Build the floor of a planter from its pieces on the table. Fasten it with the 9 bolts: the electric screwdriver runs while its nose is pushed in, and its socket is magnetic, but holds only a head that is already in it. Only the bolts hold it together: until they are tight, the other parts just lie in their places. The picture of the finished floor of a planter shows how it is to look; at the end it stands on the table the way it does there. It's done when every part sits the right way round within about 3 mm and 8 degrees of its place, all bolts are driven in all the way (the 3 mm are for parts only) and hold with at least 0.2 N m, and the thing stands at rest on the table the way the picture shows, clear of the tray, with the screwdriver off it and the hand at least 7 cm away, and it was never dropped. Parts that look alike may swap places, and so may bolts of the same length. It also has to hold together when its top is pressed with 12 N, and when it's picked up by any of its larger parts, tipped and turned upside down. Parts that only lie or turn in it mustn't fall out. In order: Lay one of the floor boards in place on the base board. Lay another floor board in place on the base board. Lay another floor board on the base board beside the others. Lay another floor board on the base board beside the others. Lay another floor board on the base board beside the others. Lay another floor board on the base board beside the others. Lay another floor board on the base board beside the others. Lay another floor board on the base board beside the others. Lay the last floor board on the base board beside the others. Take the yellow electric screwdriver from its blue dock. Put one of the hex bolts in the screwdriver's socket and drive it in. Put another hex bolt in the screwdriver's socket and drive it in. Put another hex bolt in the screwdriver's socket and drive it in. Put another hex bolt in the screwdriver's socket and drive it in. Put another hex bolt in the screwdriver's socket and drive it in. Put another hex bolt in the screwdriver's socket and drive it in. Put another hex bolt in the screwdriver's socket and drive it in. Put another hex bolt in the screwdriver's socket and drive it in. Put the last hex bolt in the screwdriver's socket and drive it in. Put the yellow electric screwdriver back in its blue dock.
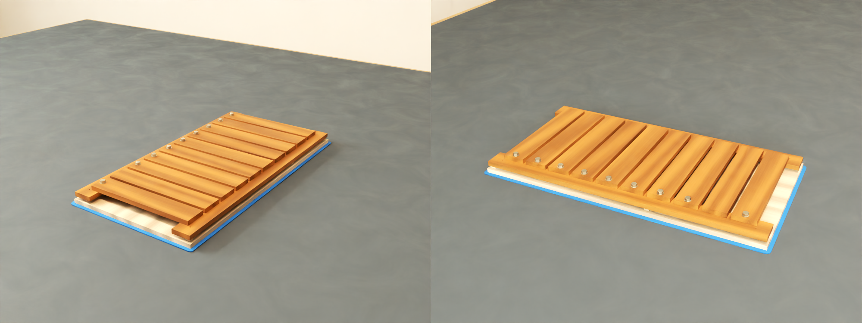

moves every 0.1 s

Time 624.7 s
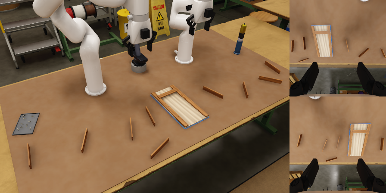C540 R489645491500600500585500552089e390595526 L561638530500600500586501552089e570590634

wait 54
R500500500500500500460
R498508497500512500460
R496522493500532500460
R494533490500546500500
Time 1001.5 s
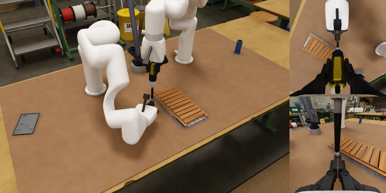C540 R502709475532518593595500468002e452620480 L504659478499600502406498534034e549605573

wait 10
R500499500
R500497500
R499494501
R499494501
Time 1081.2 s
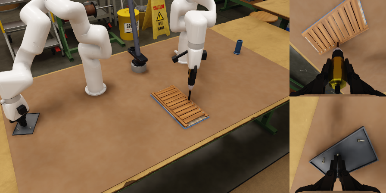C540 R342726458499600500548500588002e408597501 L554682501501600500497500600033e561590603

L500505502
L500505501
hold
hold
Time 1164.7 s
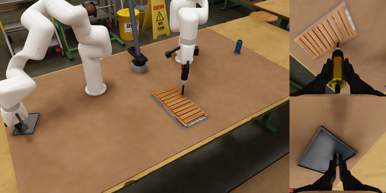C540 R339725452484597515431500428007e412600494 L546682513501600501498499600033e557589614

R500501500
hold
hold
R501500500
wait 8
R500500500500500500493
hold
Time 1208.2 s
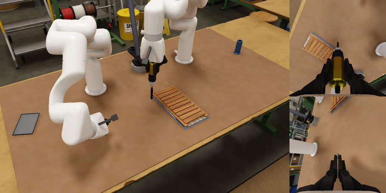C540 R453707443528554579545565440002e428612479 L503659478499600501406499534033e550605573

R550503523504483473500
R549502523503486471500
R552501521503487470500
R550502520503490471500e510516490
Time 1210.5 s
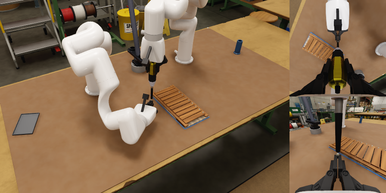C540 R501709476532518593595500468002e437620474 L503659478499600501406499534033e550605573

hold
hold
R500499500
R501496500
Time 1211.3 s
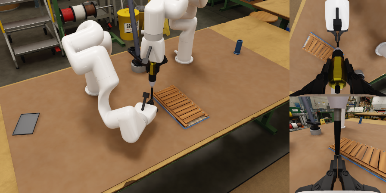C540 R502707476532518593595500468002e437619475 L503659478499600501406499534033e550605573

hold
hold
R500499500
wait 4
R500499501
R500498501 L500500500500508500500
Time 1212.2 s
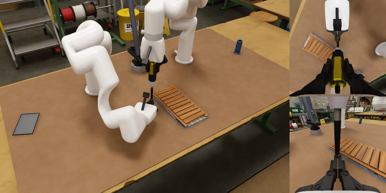C540 R502706476532518593595500468002e437619475 L503659478499600501406499534033e550605573

R500498501 L500500499500519500500
L499501500500525500500
R500500500 L500502500500526500500
L500501501500527500500
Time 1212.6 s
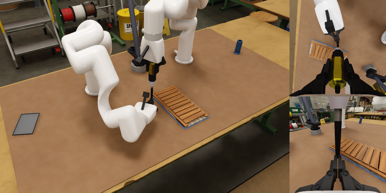C540 R502706476532519593595500468002e437619475 L503659478500600501422499562033e550606572

R501499499 L500501500500527500500
L500500500500528500500
L499500500500527500500
L498500501500528500500
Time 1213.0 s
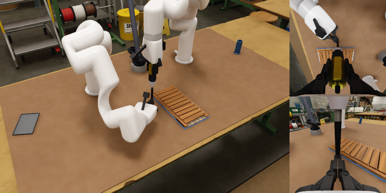C540 R502706476532518593595500468002e437619475 L503659478500600501452499588033e551606571

R500500500 L498501501500528500500
L499500500501527501500
L500499500501526501500
L499499500500512501500
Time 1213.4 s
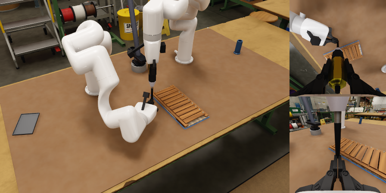C540 R502706476532518593595500468002e437619475 L503660478501600501490499600033e552606571

L499498501500494500500
L500498500500488501500
hold
hold
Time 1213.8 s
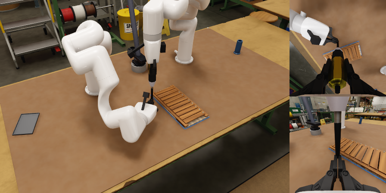C540 R502706476532518593595500468002e437619475 L503659478501600501483500598033e552606571

hold
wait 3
R500501500500500500514
R500501500500500500505
hold
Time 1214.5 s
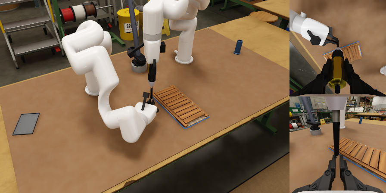C540 R502707476532518593595500468015e437619475 L502659478500600501483499598033e552606571

hold
hold
L500499500
R499499499
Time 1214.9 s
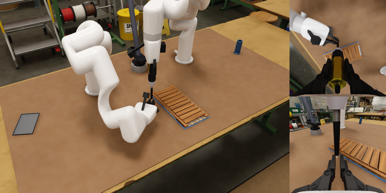C540 R502707476532518593595500468011e437619475 L502659478500600501482499598033e552606571

R497499493
R495500487
R493500484
R494500487
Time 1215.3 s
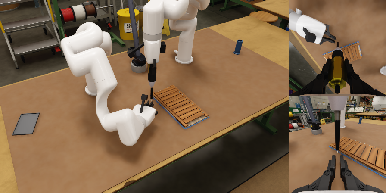C540 R500706472532518593595500468011e436621473 L502659478500600501482499598033e552606571

R497500492
hold
hold
hold
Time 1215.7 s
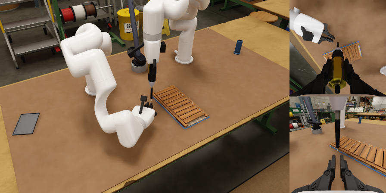C540 R499706470532518593595500468011e436622472 L502659478500600501482499598033e552606571

hold
hold
hold
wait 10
R498499496 L504499506
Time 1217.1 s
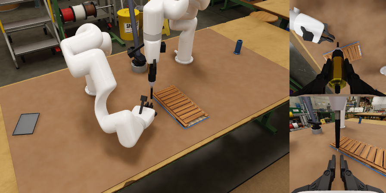C540 R499706470532518593595500468011e436622473 L502659478500600501482499598033e552606571

R494497486 L514501521500501500500
R486493477500500500540 L522502534500503500500
R476487473500500500540 L525504541500504500500
R467482473500500500540e489500498 L525507544501504499500
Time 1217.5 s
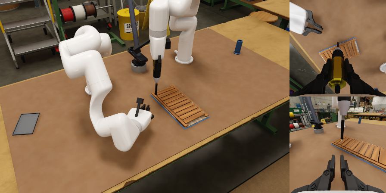C540 R495704463532518593595500468013e433624471 L508660488500600500485500599033e557596586

R460479477500500500540 L528506543500503499500
R459480482500500500534 L527504543501503500500
R462484485 L527504543501503500500
R471488489 L526504543500504500500
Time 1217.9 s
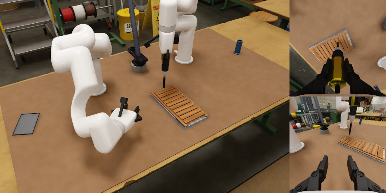C540 R477695453532519593594500467053e427622471 L521664509500600501491499600033e557589608

R485494495 L527504543500504500500
L527505541500503499500
L526510540501503499500
R500500500 L521515533501503500500
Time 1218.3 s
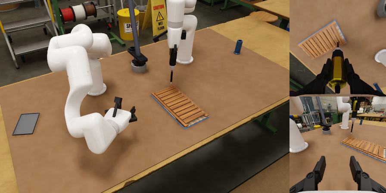C540 R474694452532519593595500467060e426622471 L532667526501600500496500600033e554590630

L514521519
L505524506
L500519501
L499511500
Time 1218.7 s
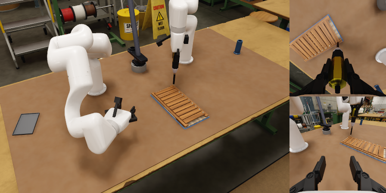C540 R474694452532519593595500468060e426622471 L535677532501600501497499600033e553590633

L499503500
hold
hold
hold
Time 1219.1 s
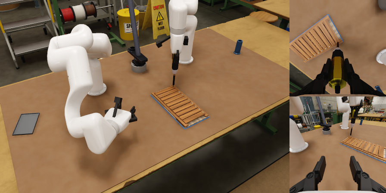C540 R474694452532519593595500468060e426622471 L535678532500600501497499600033e553590633

hold
L500499500
hold
hold
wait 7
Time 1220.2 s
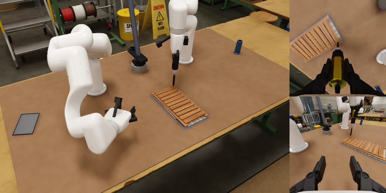C540 R474694452532519593595500468060e426622471 L535678532501600501497499600033e553590633

hold
hold
hold
hold
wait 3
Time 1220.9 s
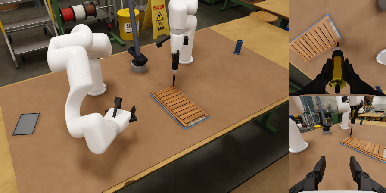C540 R474694452532519593595500468060e426622471 L535678532501600501497499600033e553590633

hold
hold
hold
hold
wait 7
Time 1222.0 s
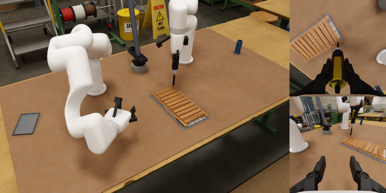C540 R474694452532519593595500468060e426622471 L535678532501600501497499600033e553590633

hold
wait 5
L500500499
L501501499
hold
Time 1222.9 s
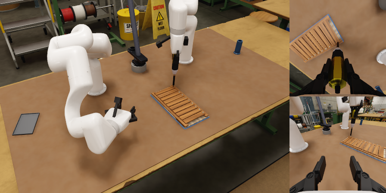C540 R474694452532519593595500468060e426622471 L535678531501600501497499600033e553590633

hold
L500500500
L500501500
L499502500
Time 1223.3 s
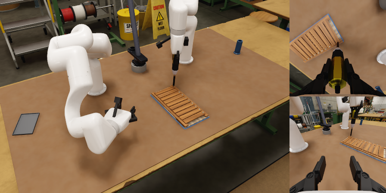C540 R474694452532519593595500468060e426622471 L536679531501600501497499600033e553590633

L499503500
L499503501
hold
hold
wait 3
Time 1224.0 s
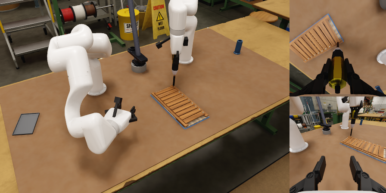C540 R474694452532519593595500468060e426622471 L535679531501600501497499600033e553590632

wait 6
L500500501
L500498501
L499498501
hold
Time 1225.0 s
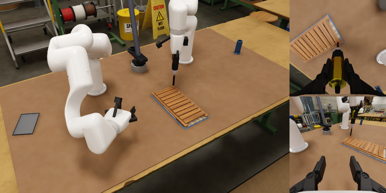C540 R474694452532519593595500468060e426622471 L535679532500600501497499600033e553590633

hold
hold
L500500499
L500501499
L500502500
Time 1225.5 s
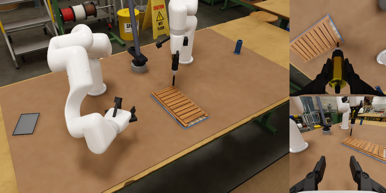C540 R474694452532519593595500468060e426622471 L535679531500600501497499600033e553590633

L500503501
hold
L500503501
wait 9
L500501501
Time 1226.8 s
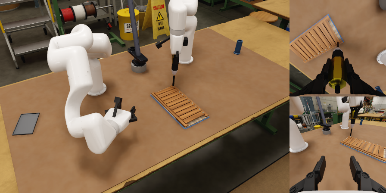C540 R474694452532519593595500468060e426622471 L535679531501600501497499600033e553590632

L500498502
L501498502
L502498500
hold
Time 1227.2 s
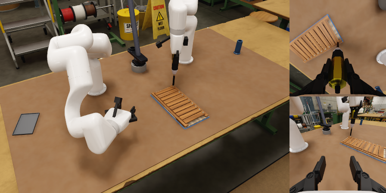C540 R474694452532519593595500468060e426622471 L535679532500600501497499600033e553590633

hold
hold
L499500500
L499502500
L499503500
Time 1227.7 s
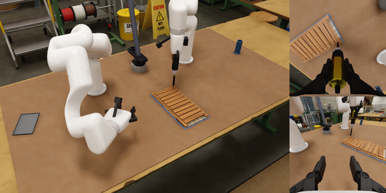C540 R474694452532519593595500468060e426622471 L535679532501600501497499600033e553590633

hold
L500503501
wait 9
L500502501
L500499500
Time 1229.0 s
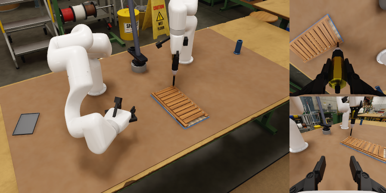C540 R474694452532519593595500468060e426622471 L535679532501600501497499600033e553590633

L499497500
hold
L499497499
hold
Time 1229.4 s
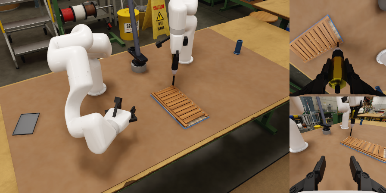C540 R474694452532519593595500468060e426622471 L535678532500600501497499600033e553590633

hold
L501501500
L501502500
L500503501
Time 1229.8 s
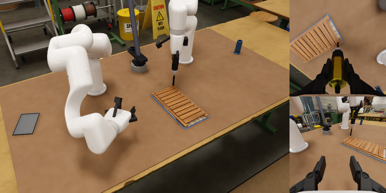C540 R474694452532519593595500468060e426622471 L535679531500600501497499600033e553590633

L500502500
hold
hold
L500502501
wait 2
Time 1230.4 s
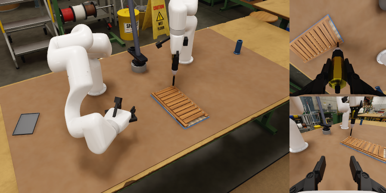C540 R474694452532519593595500468060e426622471 L535679531501600501497499600033e553590633

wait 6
L500500500
L500497500
L500497500
hold
hold
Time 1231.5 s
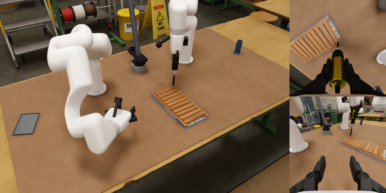C540 R474694452532519593595500468060e426622471 L535678531500600501497499600033e554590633

L500498500
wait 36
L501500500
hold
hold
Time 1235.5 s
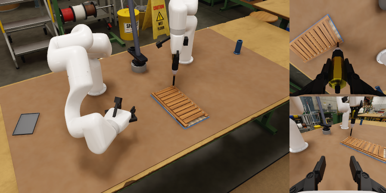C540 R474694452532519593595500468060e426622471 L535678532501600501497499600033e554590633

L500500500
L500501500
L500502500
L500502500
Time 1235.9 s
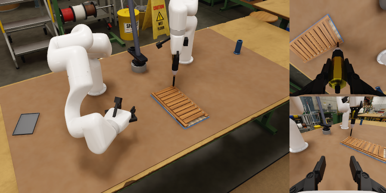C540 R474694452532519593595500468060e426622471 L535679532500600501497499600033e554590633

hold
hold
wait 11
L500500499
L500502499
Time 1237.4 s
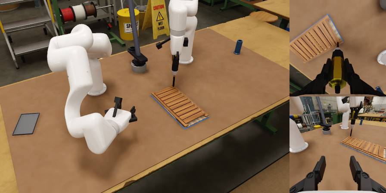C540 R474694452532519593595500468060e426622471 L535680531500600501497499600033e554590632

L500503500
L500503501
L500504501
L500506501
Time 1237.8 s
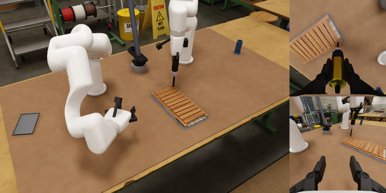C540 R474694452532519593595500468060e426622471 L535681531500600501497499600033e554590632

hold
L500505501
hold
hold
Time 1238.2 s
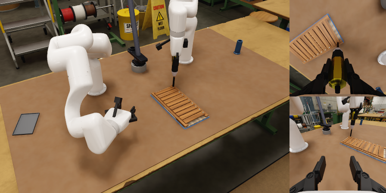C540 R474694452532519593595500468060e426622471 L535681531501600501497499600033e554590631

hold
L501505501
hold
L500504501
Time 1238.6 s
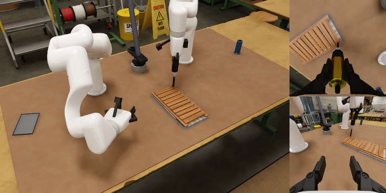C540 R474694452532519593595500468060e426622471 L535681531500600501497499600033e554590631

L500504501
hold
hold
hold
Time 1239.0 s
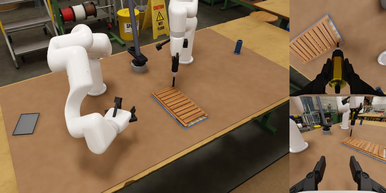C540 R474694452532519593595500468060e426622471 L535681531501600501497499600033e554590631

hold
hold
hold
L500505501
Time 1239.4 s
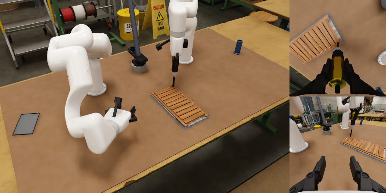C540 R474694452532519593595500468060e426622471 L535681531501600501497499600033e554590631

hold
hold
L501504501
hold
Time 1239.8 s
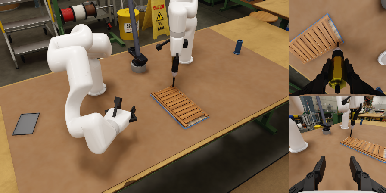C540 R474694452532519593595500468060e426622471 L535682531501600501497499600033e554590631

L501504501499500500500
hold
L501504501
hold
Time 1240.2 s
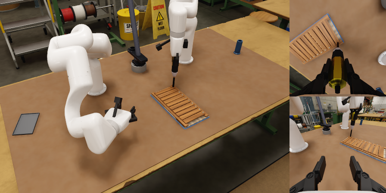C540 R474694452532519593595500468060e426622471 L535682531501600501497499600033e554590631

L501505500
hold
hold
hold
